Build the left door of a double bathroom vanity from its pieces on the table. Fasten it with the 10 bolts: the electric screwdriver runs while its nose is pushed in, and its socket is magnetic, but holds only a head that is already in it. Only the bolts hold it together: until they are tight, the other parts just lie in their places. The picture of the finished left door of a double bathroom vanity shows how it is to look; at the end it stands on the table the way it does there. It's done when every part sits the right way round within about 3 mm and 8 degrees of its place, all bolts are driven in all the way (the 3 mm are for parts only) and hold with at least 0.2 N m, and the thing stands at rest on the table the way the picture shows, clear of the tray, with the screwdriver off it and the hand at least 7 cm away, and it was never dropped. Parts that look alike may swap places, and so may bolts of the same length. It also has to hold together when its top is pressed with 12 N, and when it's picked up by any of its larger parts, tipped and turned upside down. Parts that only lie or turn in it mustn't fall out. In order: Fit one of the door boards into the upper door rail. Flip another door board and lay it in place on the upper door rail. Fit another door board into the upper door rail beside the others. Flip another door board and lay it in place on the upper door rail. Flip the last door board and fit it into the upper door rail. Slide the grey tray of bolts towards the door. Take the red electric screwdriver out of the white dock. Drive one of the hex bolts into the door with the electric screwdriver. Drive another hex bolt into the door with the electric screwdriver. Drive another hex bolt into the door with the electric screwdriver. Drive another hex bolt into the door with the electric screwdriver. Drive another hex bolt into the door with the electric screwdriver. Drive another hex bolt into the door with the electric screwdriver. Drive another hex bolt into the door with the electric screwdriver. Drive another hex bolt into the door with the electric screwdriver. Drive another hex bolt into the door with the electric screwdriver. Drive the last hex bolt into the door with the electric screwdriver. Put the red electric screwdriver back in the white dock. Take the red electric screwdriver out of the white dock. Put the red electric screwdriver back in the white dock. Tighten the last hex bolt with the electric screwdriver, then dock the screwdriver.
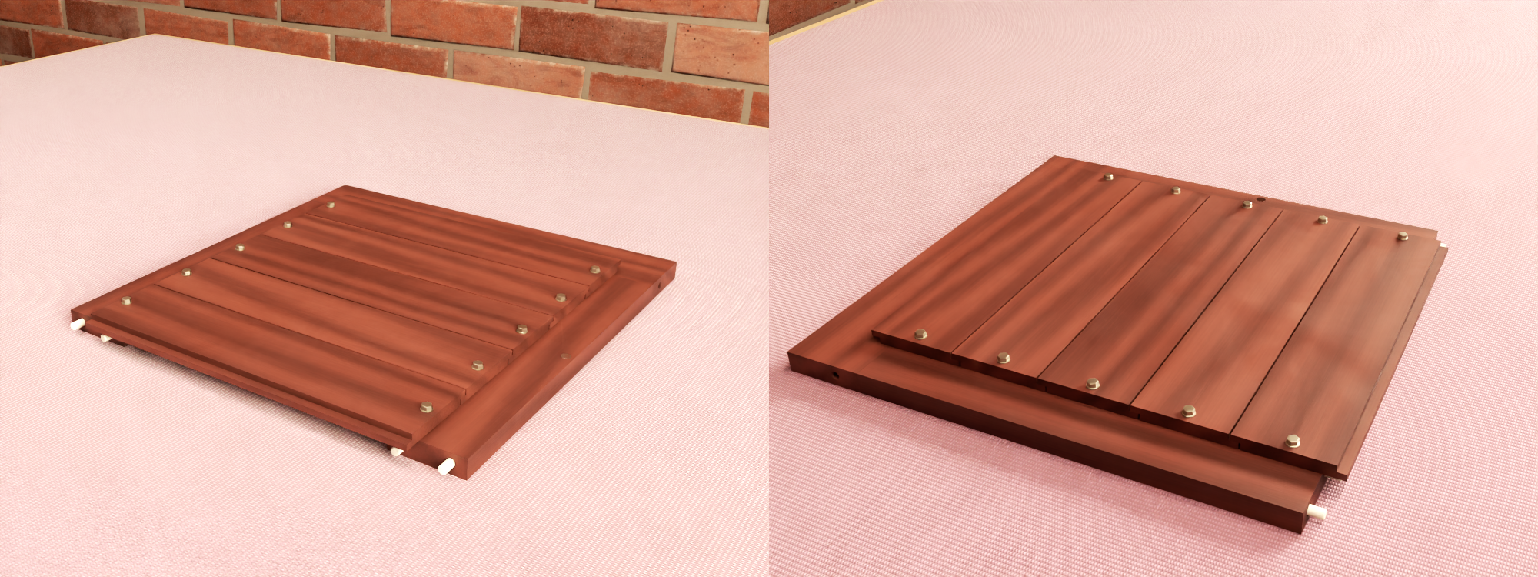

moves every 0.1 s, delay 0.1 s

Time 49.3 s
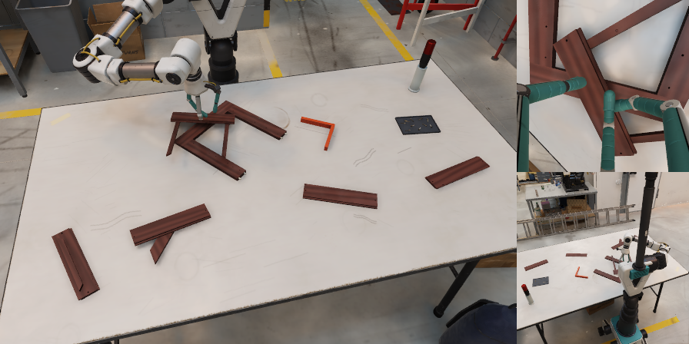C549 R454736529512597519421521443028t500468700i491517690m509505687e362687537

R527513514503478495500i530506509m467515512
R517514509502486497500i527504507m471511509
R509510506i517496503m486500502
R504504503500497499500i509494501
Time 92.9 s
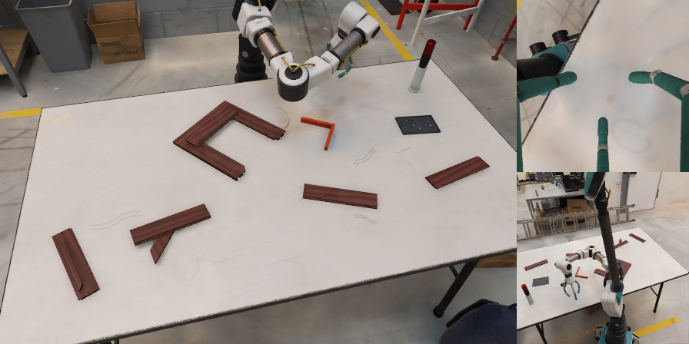C549 R574738599488596524526526407079t500454700i540523700m460523700e528690518

hold
hold
hold
hold
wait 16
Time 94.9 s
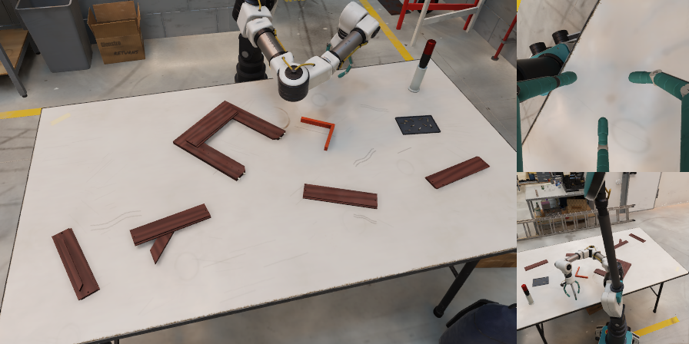C549 R574738599488596524526526407079t500454700i540523700m460523700e528690518

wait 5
R500496500
R499487496
R499478487499501500500
R498480469498503500500
R498488451497505500500
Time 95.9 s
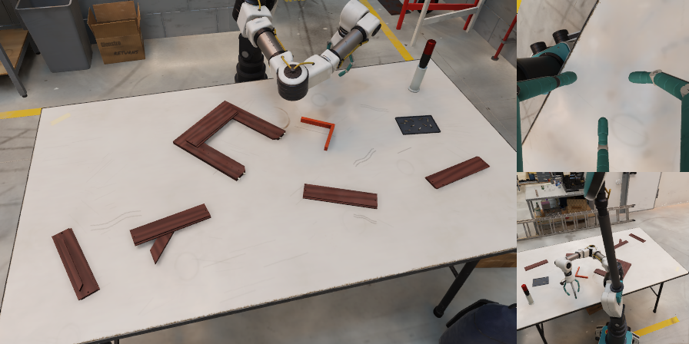C549 R574734597488596523525526407079t500454700i540523700m460523700e527688517

R497497437497506500500
R497501430497506499500
R497502429497506499500
R497503430496505499500
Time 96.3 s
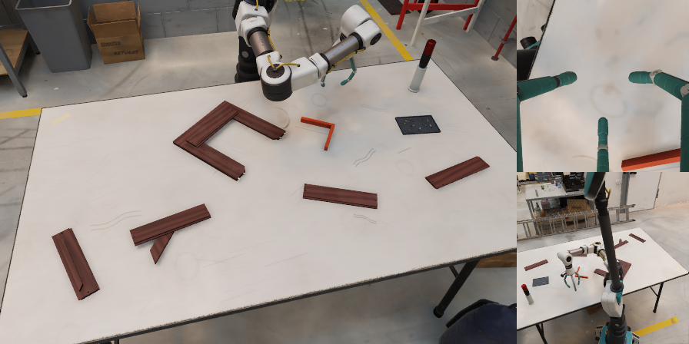C549 R573733577490597522520523405079t500454700i540523700m460523700e514685512

R497503431496506500500
R498503431496506500500
R497503431496506499500
R497503430496506499500e467489496
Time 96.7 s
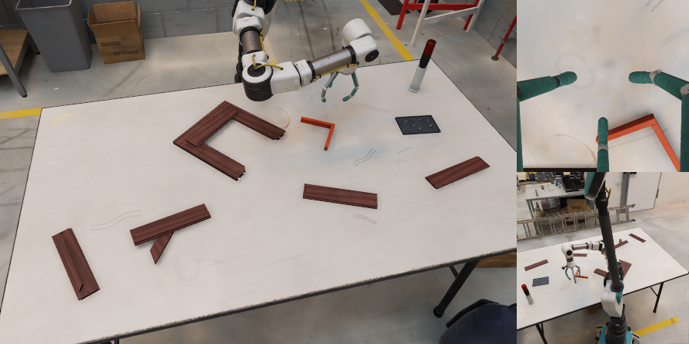C549 R572735554491598519513520403079t500454700i540523700m460523700e500682509

R497503430496506499500
R498503429496506499500
R498502430496506499500
R497502430496506499500
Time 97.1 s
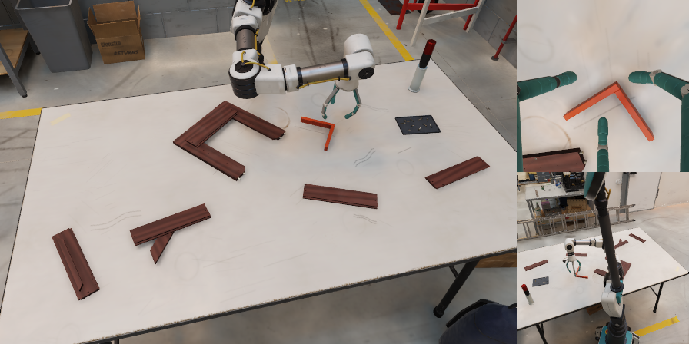C549 R571736531493598516507517402079t500454700i540523700m460523700e490679508

R497502431496506499500
R496503431496506499500
R497503431496506499500
R497502430497506499500
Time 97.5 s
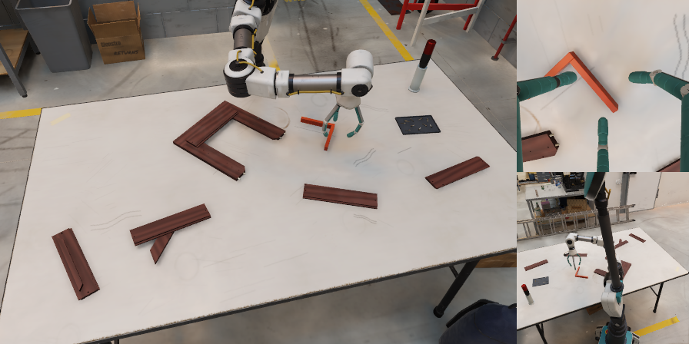C549 R570737508495599514500514401079t500454700i540523700m460523700e486678508

R497502430496506498500
R497502430496506498500
R497503430496506498500
R498502430496506499500
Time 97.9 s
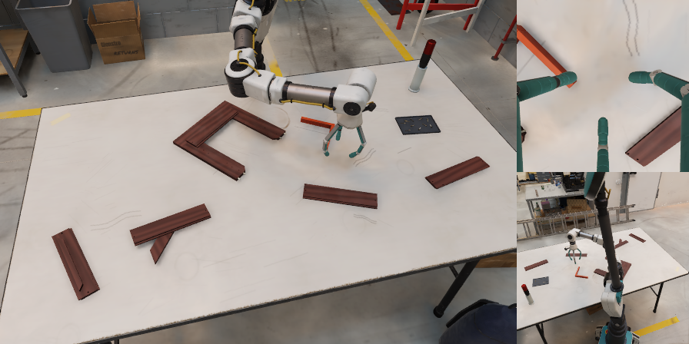C549 R569739485498599511494511401079t500454700i540523700m460523700e487678508

R498503430496506499500e528496501
R498502430496506499500
R497502431496506498500
R497503434496506498500t500501500i498499500m502499500
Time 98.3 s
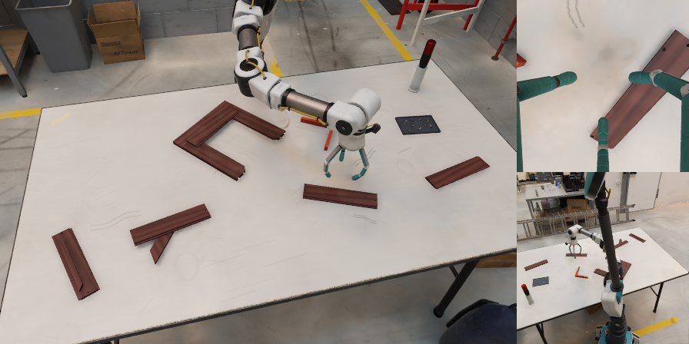C549 R568740462499600509487509401079t500454700i540523700m460523700e495677508

R498507444496505499500i499499500m500499500
R498509458496504499500
R498506476497502500500
hold
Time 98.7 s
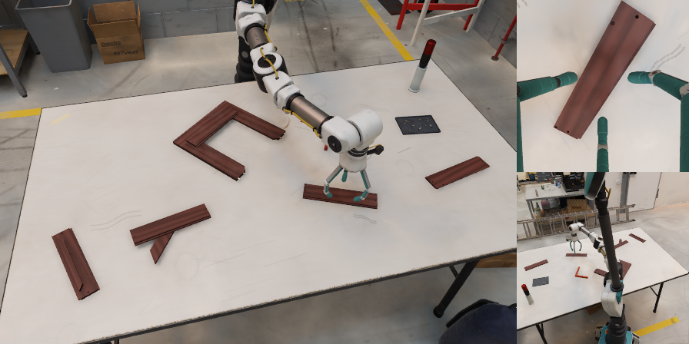C549 R567743443501600507482507402078t500454700i539523700m461522700e509674510

R499499498
hold
Rm500501500
hold
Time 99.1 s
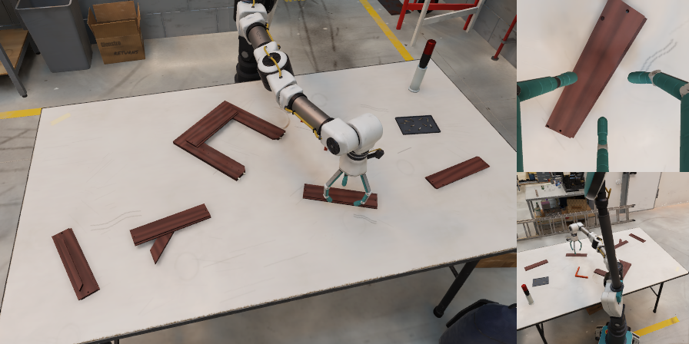C549 R567743441501600505481505402078t500454700i539522700m461522700e513673511

hold
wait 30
R497503505499500500500
R494511507498500500500
R492516508
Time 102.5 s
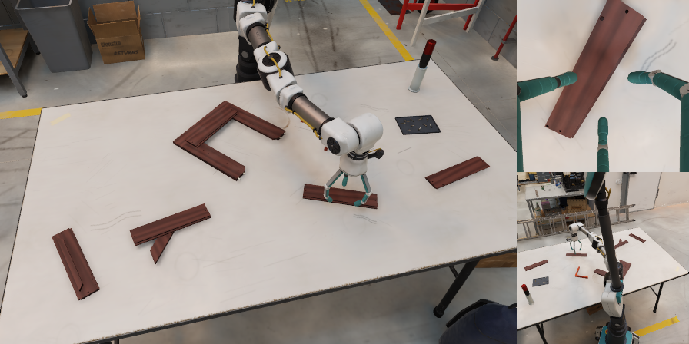C549 R567744441501600505482505402078t500454700i539522700m461523700e512674511

R493516507
R496512505
R499508503
R499505503499500500500
